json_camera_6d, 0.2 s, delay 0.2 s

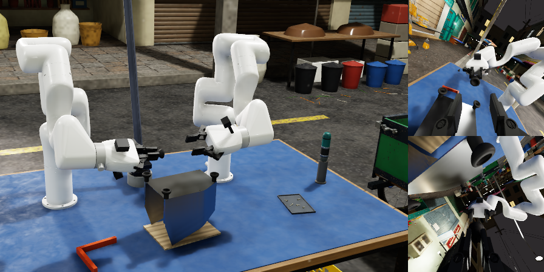R -167 55 1540, 89 -2 46, -32 -74 59, 14. L -26 27 1599, -89 14 -43, -37 -75 54, 46. Camera 882, 5 -94 -34
{"right": {"position": [-0.167, 0.055, 1.540], "rotation": [-0.332, 0.670, 0.664, -0.319, -0.742, 0.590], "gripper": 0.014}, "left": {"position": [-0.026, 0.027, 1.599], "rotation": [0.245, -0.645, -0.724, -0.374, -0.751, 0.544], "gripper": 0.046}}

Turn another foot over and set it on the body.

{"right": {"position": [-0.113, 0.035, 1.567], "rotation": [-0.262, 0.651, 0.713, -0.345, -0.753, 0.560], "gripper": 0.000}, "left": {"position": [-0.028, 0.024, 1.605], "rotation": [0.258, -0.649, -0.715, -0.354, -0.753, 0.556], "gripper": 0.046}}
